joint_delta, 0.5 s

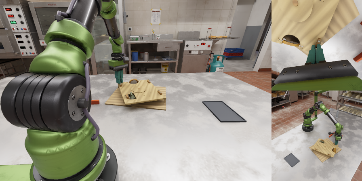R joints 10 43 7 80 -24 67 -63, 504 -48 59, 0 0 -100, -69 73 0, 6. Camera -174 -122 314, 90 -2 -43, -3 -100 -1

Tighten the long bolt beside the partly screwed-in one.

R440504402489579506882501
